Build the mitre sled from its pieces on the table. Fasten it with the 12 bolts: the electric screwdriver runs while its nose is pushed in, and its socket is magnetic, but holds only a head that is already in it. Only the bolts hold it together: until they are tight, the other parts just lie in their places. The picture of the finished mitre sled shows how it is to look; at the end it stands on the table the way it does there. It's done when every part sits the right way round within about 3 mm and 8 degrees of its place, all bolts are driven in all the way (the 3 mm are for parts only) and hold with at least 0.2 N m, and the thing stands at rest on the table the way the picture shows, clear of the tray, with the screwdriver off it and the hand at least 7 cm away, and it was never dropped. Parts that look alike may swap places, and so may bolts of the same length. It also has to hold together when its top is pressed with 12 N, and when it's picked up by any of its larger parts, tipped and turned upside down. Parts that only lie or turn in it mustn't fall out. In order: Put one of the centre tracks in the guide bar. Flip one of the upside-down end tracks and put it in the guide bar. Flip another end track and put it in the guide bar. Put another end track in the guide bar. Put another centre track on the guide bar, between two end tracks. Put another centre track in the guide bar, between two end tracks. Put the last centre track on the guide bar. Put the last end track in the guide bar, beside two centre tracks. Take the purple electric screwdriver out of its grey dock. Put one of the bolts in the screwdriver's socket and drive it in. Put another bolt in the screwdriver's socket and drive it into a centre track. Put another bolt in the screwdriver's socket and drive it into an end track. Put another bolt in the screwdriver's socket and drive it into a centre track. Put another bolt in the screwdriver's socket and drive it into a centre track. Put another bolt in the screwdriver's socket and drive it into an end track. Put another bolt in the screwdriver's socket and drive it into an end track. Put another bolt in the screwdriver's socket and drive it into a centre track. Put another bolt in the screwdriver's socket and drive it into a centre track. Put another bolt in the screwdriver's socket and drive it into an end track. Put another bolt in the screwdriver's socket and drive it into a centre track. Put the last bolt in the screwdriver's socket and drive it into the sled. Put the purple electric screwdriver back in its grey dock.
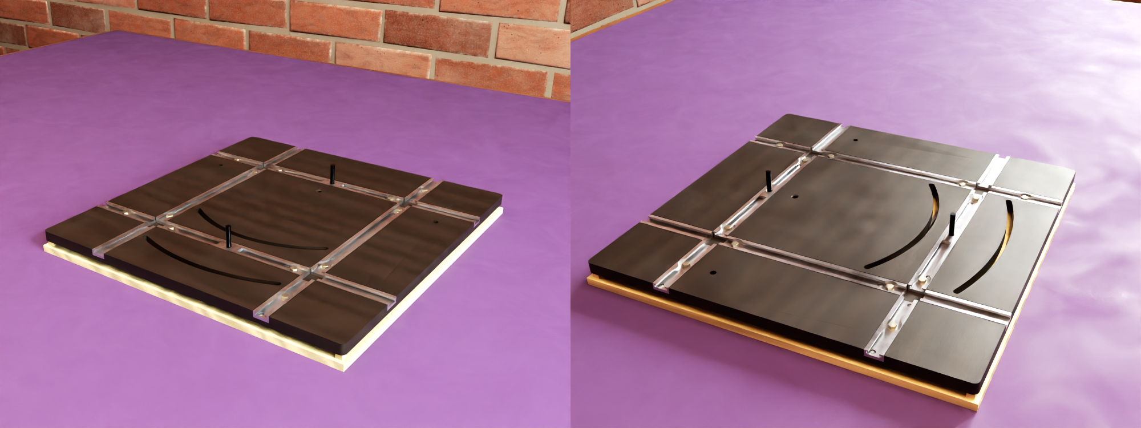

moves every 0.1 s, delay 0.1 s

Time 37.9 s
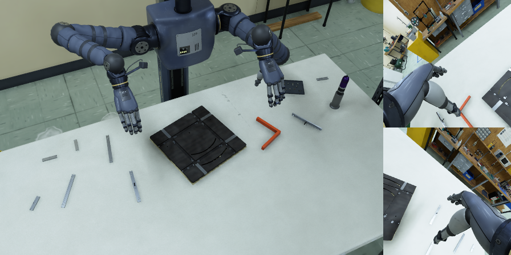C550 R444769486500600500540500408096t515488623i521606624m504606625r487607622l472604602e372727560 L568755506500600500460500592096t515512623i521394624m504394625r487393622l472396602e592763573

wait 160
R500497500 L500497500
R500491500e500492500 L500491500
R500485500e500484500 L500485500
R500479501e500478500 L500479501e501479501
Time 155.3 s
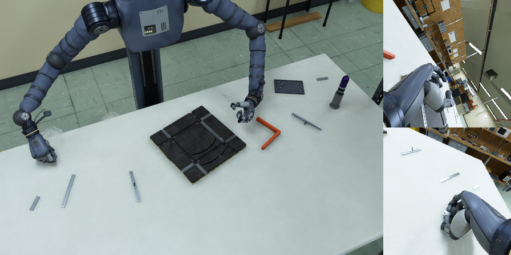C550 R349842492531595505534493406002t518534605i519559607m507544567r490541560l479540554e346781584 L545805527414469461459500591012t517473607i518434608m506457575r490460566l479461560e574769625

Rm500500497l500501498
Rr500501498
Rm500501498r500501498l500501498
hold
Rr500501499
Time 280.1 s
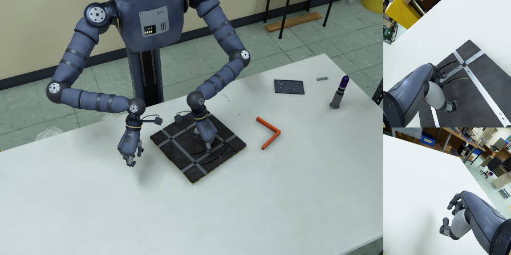C550 R444811467510599495462499408013t517527606i517567608m506544575r490540566l479539559e370759512 L511824502487598515439480577038t516491619i515419616m507457574r490460566l478461559e554770578

L522456507497503497500t501490490i502510495
L526454508496503497500t501490496i501510499
L527455509496504497500t501490499i500505500
L527455509496504497500t500498500i500504500
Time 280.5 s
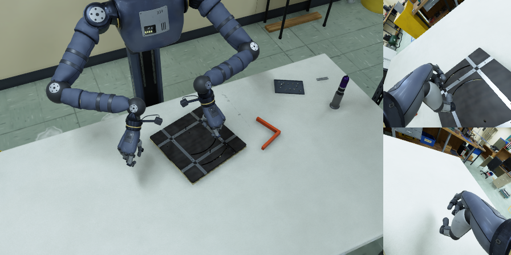C550 R444811467510599495462499408013t517527606i517567608m506544575r490540566l479539559e370759512 L521805505492599509442488580019t517478606i517431607m507457574r490460566l478461559e565761582

L526455508496504497500e523476513
L526454508496504497500t500502500
L525454508496504497500t501497500
L523457508496504497500
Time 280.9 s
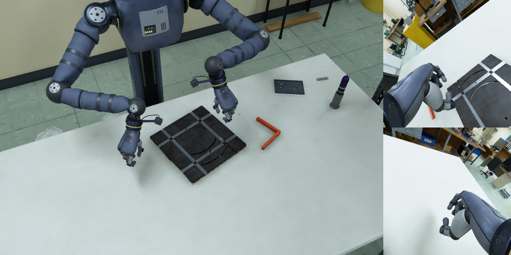C550 R444811467510599495462499408013t517527606i517567608m506544575r490540566l479539559e370759512 L532785509497600503446496584017t517477606i517433607m507457574r490460566l478461559e574751589

L519465507497503498500t500499500i500502500
L513477505498502499500t500496498i501506498m500500498r500500498l501500498
L508488502t500493497i501509497m500500497r500500497
Lt500499500i500498500m500500501r500500501l500500501
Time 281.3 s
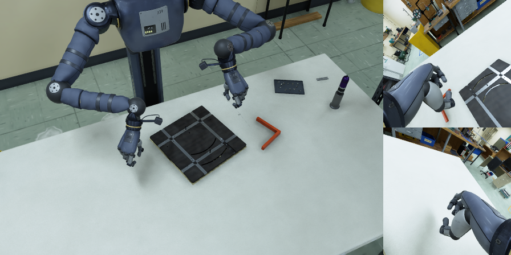C550 R444811467510599495462499408013t517527606i517567608m506544575r490540566l479539559e370759512 L539772512500600499450501586011t517473606i518437606m507457573r490460565l479461558e578746593

Li499495502r500500502
hold
hold
B500500501
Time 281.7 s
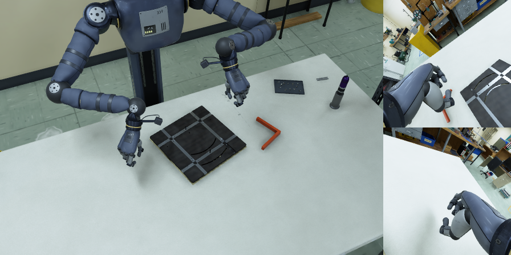C550 R444811467510599495462499408013t517527606i517567608m506544575r490540566l479539559e370759512 L540772511500600499450501586012t517472606i517434608m507457574r490460566l478461560e578746593

R502500500 L501500501 B500500505
R506500500500499500500 L504500504500499499500 B500500512
R512500500500498500500 L509500507500497500500 B500500519
R516499501500497500500 L512500510500497500500e506495512 B500500526
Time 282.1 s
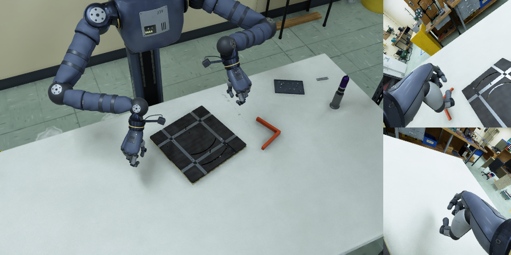C550 R451811467510599496466499406013t517527606i517567608m506544575r490540566l479539559e376760509 L545772516501600499445501584012t517473606i517434608m507457575r490460566l478461560e580746599

R517499501500497500500 L512500511500497500500 B500500533
R516500502500497500500 L511500512500497500500 B500500539
R515500502500497500500 L509500511500497500500 B500500545
R514500502500497500500 L508499511500497500500 B500500550
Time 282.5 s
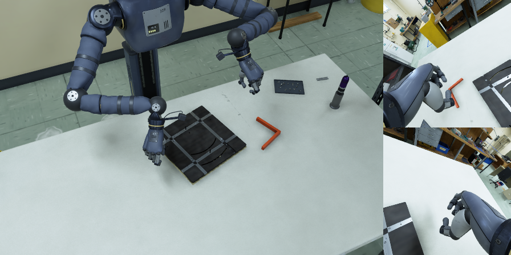C550 R475811470511599497481499402013t517527606i517567608m506544575r490540566l479539559e394761501 L560772533501600499433501574012t517473606i517434608m507457575r490460566l478461560e582744620

R514500503500497500500 L508500511500497500500 B500500556
R514500504499497500500 L507500511500498500500 B500500561
R513499504499498500500 L506500511500498500500 B500500566
R511499505500498500500 L505500511500498500500 B500500570
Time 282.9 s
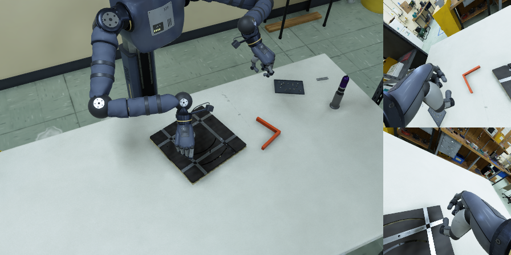C550 R507811479511599499504499400013t517527606i517567608m506544575r490540566l479539559e421762494 L576772560501600499418501558012t517473606i517434608m507457575r490460566l478461560e580744649

R509499505500498500500 L504500510500498500500 B500500574
R508500504500498500500 L503499508500498500500 B500500577
R507500504500498500500 L502499507500498500500 B500500579
R506500504 L501500507 B500500581
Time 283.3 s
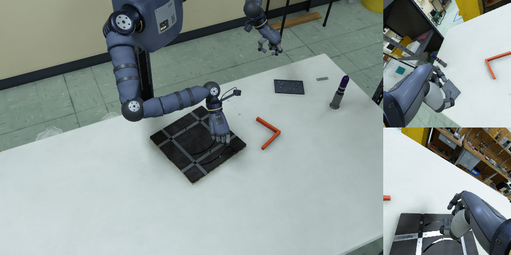C550 R541811499510599502529499404013t517527606i517567608m506544575r490540566l479539559e453762492 L586772594501600499406501534012t517473606i517434608m507457575r490460566l478461560e568743682

R504499504500499500500 L501500506500499500500 B500500583
R503499504 L500500505500499500500 B500500585
R502500504e504498499 L500500504500499500500 B500500585
R501500502 B500500585
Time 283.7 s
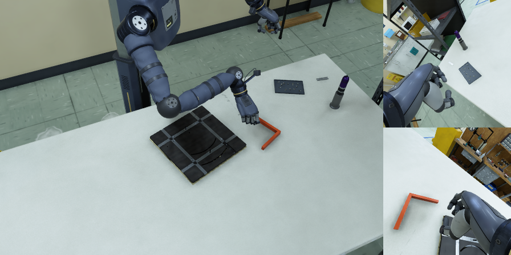C550 R569811529509599505553499415013t517527606i517567608m506544575r490540566l479539559e486762499 L587772632501600500400501508012t517473606i517434608m507457575r490460566l478461560e547743712

Le500497501 B500500584
R499499499 L499499499 B500500582
R498500498 L499499498 B500500580
R498500496 L500500496500501500500 B500500578
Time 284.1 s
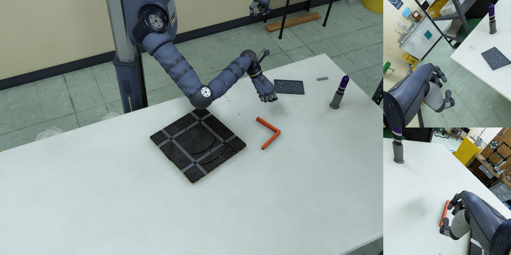C550 R587811561508599507573499431013t517527606i517567608m506544575r490540566l479539559e514762512 L579772666501600500401501483012t517473606i517434608m507457575r490460566l478461560e521742734

R498500495 L501500496 B500500576
R498500495500501500500 L502500495500501500500 B500500572
R497500493500502499500 L503499493500501500500 B500500567
R497499490500502499500 L504499492500502500500 B500500563
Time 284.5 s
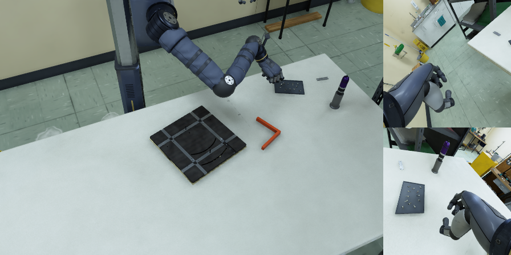C550 R595811591507599509585499447013t517527606i517567608m506544575r490540566l479539559e534762527 L567772692501600500407501464012t517473606i517434608m507457575r490460566l478461560e495743746

R498500489500502500500 L505500491500502500500 B500500558
R499500489500502500500 L505500491500502500500 B500500553
R498500488500502500500 L506500490500502500500 B500500547
R498500486500503500500 L507500490500503500500 B500500541
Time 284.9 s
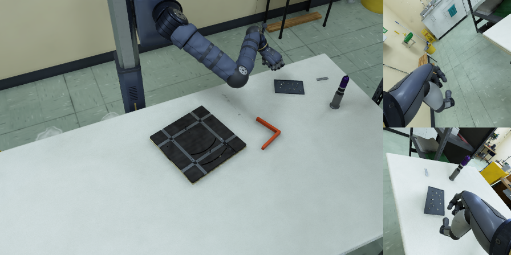C550 R598811610506599509591499459013t517527606i517567608m506544575r490540566l479539559e547761539 L556772707501600500412501452012t517473606i517434608m507457575r490460566l478461560e478744750

R499500486500503500500 L508500489500503500500 B500500534
R500500485500503500500 L509499489500503500500 B500500528
R500500484500503500500 L510499489501503500500 B500500522
R500500484500503500500 L510500489501503500500 B500500515
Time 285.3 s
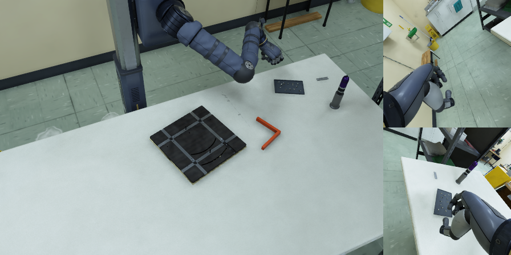C550 R598811617505599510593499463013t517527606i517567608m506544575r490540566l479539559e552761543 L552772712501600500415501448012t517473606i517434608m507457575r490460566l478461560e471745750

R500500484500503500500 L509500488500503500500 B500500508
R499500484500503501500 L509500488500503500500 B503500502
R499500485 L509500489500502500500 B510500500
R500501490500502500500 L507500493500502500500 B521500499
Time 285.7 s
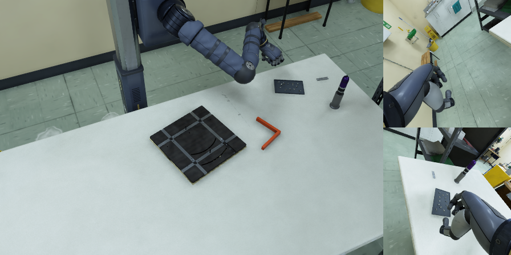C550 R599810613505599509592499461013t517527606i517567608m506544575r490540566l479539559e553760540 L555772709501600501413501450012t517473606i517434608m507457575r490460566l478461560e476746749

R502502496 L506501497 B532500500
B542500500
B550500500
B557500500
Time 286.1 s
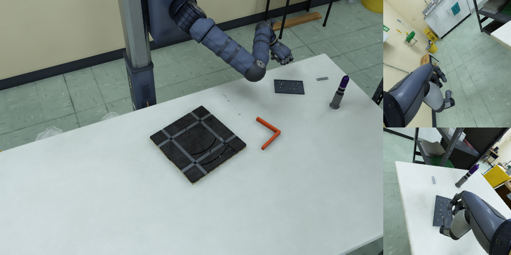C550 R615811619506599509592499460013t517527606i517567608m506544575r490540566l479539559e568760546 L573772715501600501413501451012t517473606i517434608m507457575r490460566l478461560e492746755

B562500500
B566500500
L501501501 B567500501
B566500501
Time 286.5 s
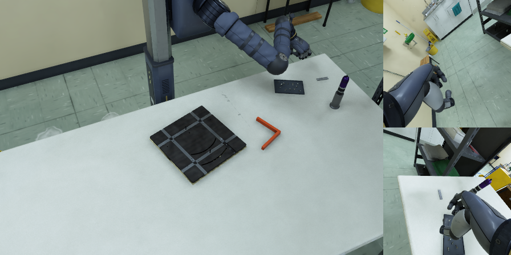C550 R641811630505599509592499460013t517527606i517567608m506544575r490540566l479539559e594760557 L598772726501600501413501451012t517473606i517434608m507457575r490460566l478461560e518746766

B563500500
B558500500
B551500500
B544500501
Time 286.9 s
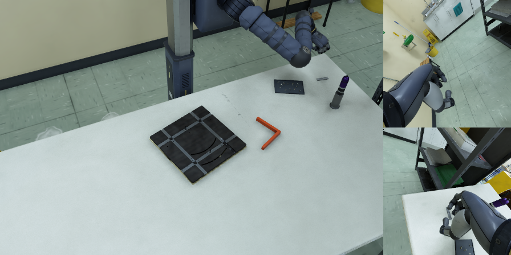C550 R664811640505599509592499460013t517527606i517567608m506544575r490540566l479539559e617760568 L622772737501600500413501451012t517473606i517434608m507457575r490460566l478461560e541746776

B535500500
B524500500
B512500500
R497498498 L497498498 B504500497
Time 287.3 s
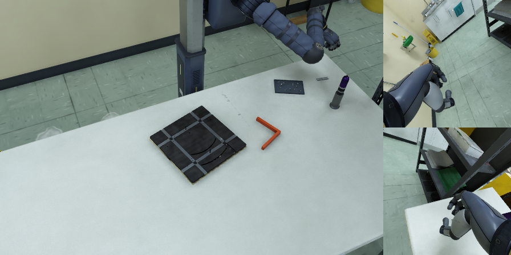C550 R675811645505599509592499460013t517527606i517567608m506544575r490540566l479539559e628760572 L633772742500600500413501451012t517473606i517434608m507457575r490460566l478461560e551746781

R497498493500501500500 L500498494500501499500 B500500487
R498499483500503500500 L507499488500503499500 B499500472
R499501473500505500500 L516500480500505500500 B499500457
R498501468501506500500e491490477 L518500474500506501500e522498488 B500500446
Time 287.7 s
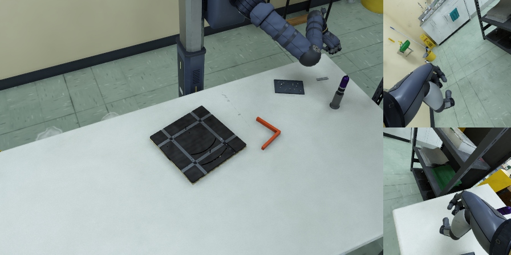C550 R672811628506599508586499450013t517527606i517567608m506544575r490540566l479539559e619758560 L641772729501600500408501461012t517473606i517434608m507457575r490460566l478461560e565746776

R495500470501506500500 L515500473500505500500 B500500437
R493499475500505500500 L510499478500504499500 B500500431
R492499482500503500500 L506499484500504500500 B500500427
R494499489500502500500 L503499490500503500500 B500500427
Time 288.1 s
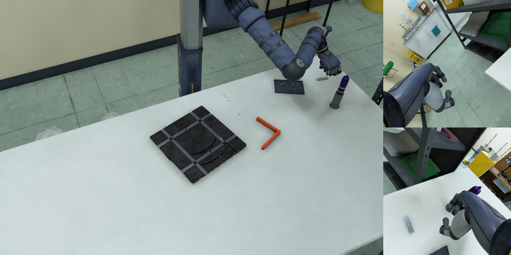C550 R660811588508599507569499428013t517527606i517567608m506544575r490540566l479539559e593755536 L658772693501600500401501488012t517473606i517434608m507457575r490460566l478461560e595746759

R498500495 L502500495 B500500430
R501500501 L500500501 B500500436
R504500507500499500500 L498500508500498500500 B500500444
R508499514499497500500 L497500516500497500500 B500500455
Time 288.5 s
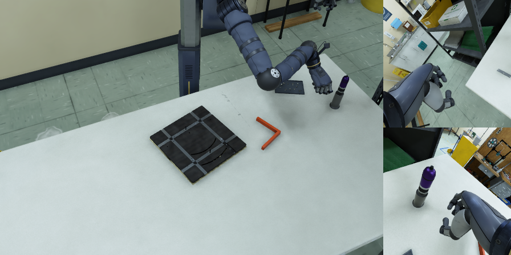C550 R646811562509599506554500416013t517527606i517567608m506544575r490540566l479539559e570755525 L664772666501600500400501508012t517473606i517434608m507457575r490460566l478461560e615746742

R513499519499495500500 L497500522500496500500 B500500469
R517500524500495500500 L498500528500495500500 B500500484
R519500526500494500500e521506514 L498500530500494500500
R517499524500495500500 L497500528499494500500
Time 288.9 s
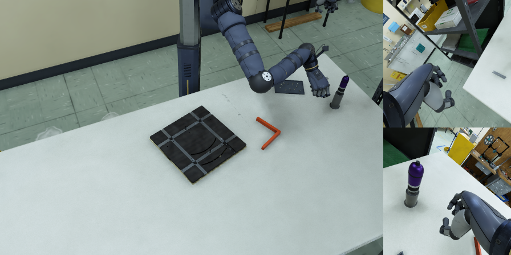C550 R647811564509599505555499417013t517527606i517567608m506544575r490540566l479539559e569758527 L664772668501600500400501506012t517473606i517434608m507457575r490460566l478461560e616746745

R511499517500496500500 L497500520500496500500
R505500509 L498500509
R502500503 L499500503500499500500
hold
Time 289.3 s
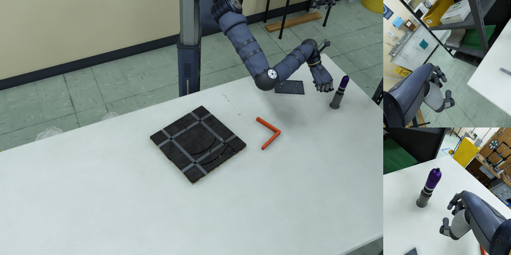C550 R650811569509599506558499419013t517527606i517567608m506544575r490540566l479539559e573759530 L663772674501600500400501502012t517473606i517434608m507457575r490460566l478461560e614746749

R500500500 L500500500500500500500
hold
hold
hold
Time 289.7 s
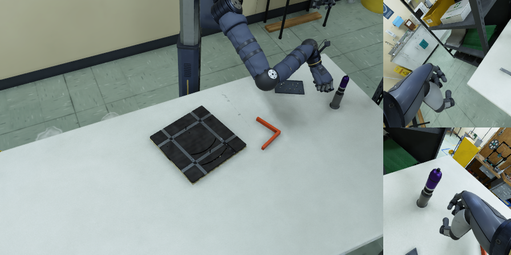C550 R650811569509599506558499419013t517527606i517567608m506544575r490540566l479539559e573759530 L663772674501600500400501502012t517473606i517434608m507457575r490460566l478461560e614746749

hold
R500500501
R501501505500501499500
R501504512501503499500
R503509523502505498500
R506512533502508497500
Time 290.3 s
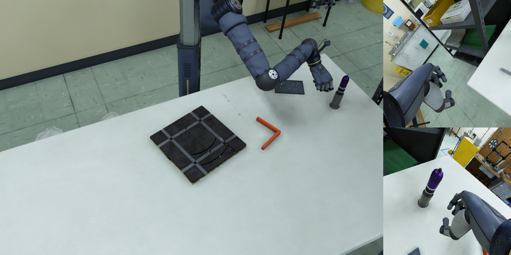C550 R651812573510599506556500417013t517527606i517567608m506544575r490540566l479539559e576762534 L663772674501600500400501502012t517473606i517434608m507457575r490460566l478461560e614746749

R508515540502509496500
R508515543503510495500e521519535
R507515544503510495500
R507515545502510495500
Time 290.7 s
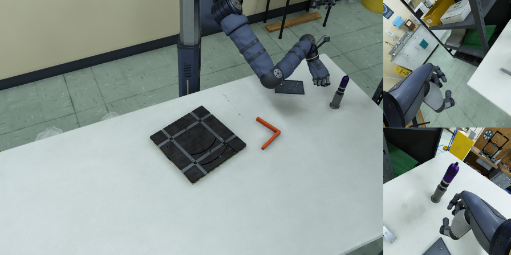C550 R654818590518598509544500410013t517527606i517567608m506544575r490540566l479539559e584771549 L663772674501600500400501502012t517473606i517434608m507457575r490460566l478461560e614746749

R506515544502510496500
R507513541502510495500
R507513537502509495500e511509538
R506515532501507496500
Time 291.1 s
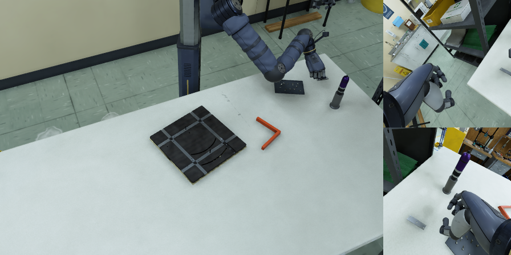C550 R657824609526596508530500405013t517527606i517567608m506544575r490540566l479539559e590778567 L663772674501600500400501502012t517473606i517434608m507457575r490460566l478461560e614746749

R505517521501505497500
R501520511
R500515504500501499500
R500509501
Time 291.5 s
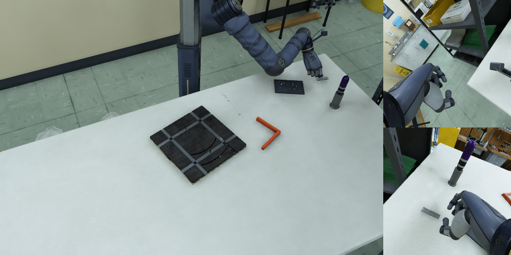C550 R659832617529595507524500403013t517527606i517567608m506544575r490540566l479539559e590780575 L663772674501600500400501502012t517473606i517434608m507457575r490460566l478461560e614746749

R500504500
hold
hold
hold
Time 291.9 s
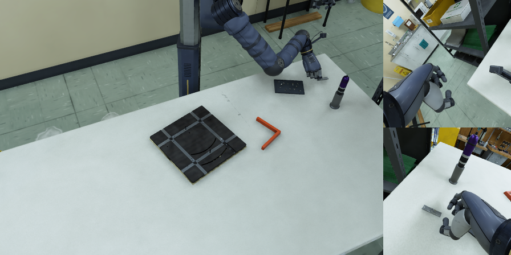C550 R659834617530595507523500403013t517527606i517567608m506544575r490540566l479539559e590781575 L663772674501600500400501502012t517473606i517434608m507457575r490460566l478461560e614746749

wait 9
R502501500
R506503500499500500500
R513505501498501500500
R518506503497501499500
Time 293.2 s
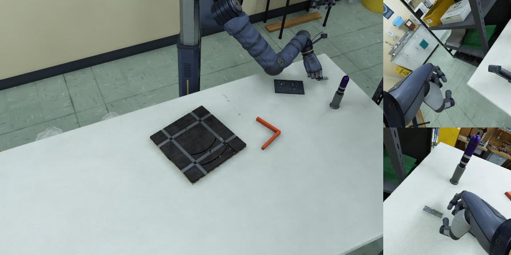C550 R662835617530595506523499403013t517527606i517567608m506544575r490540566l479539559e591780578 L663772674501600500400501502012t517473606i517434608m507457575r490460566l478461560e614746749

R519508503496500499500
R516511502496500499500
R511512500
R505512500
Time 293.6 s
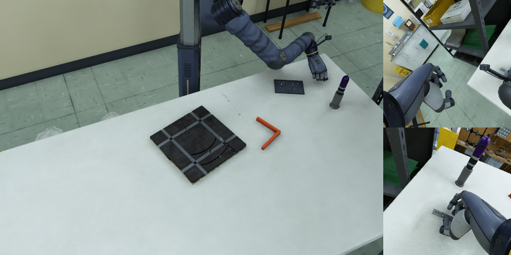C550 R669839618531595501522494403013t517527606i517567608m506544575r490540566l479539559e594779586 L663772674501600500400501502012t517473606i517434608m507457575r490460566l478461560e614746749

R501509500
R499506500e502499502
R500503500
hold
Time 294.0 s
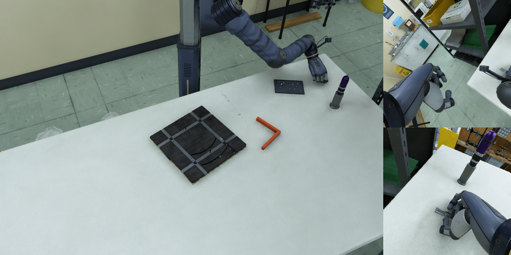C550 R669842618531595501522494403013t517528605i517567608m506544575r490540566l479539559e594779587 L663772674501600500400501502012t517473606i517434608m507457575r490460566l478461560e614746749

Rt500500501
R500502499t500502501i500498499
Ri501497499m500500499l500501500
Rt500504500i501495498m500500497r500500497l500501498
Rt500505499i501494498l501500497
